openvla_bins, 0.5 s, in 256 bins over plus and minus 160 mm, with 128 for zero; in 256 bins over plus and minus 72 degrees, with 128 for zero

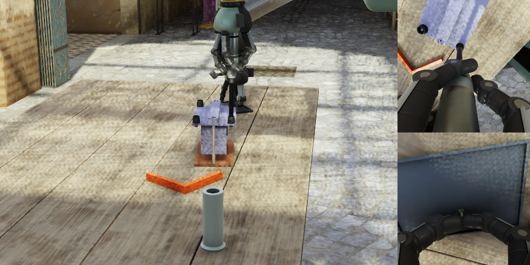R 131 -92 2236, 0 95 32, -30 -31 90, 0, tips 0 -9 129, 23 90 139, 0 5 131, -23 88 139. L 87 -164 1599, 4 96 28, 95 -12 30, 24, tips 0 15 144, 23 6 143, 0 -26 148, -23 6 143. Camera 568, -1 -96 -29

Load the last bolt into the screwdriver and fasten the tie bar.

128 127 128 128 128 128 0 128 128 128 128 128 128 128 128 128 128 128 128 128 130 129 128 128 128 18 128 128 128 128 128 128 128 128 128 128 128 128
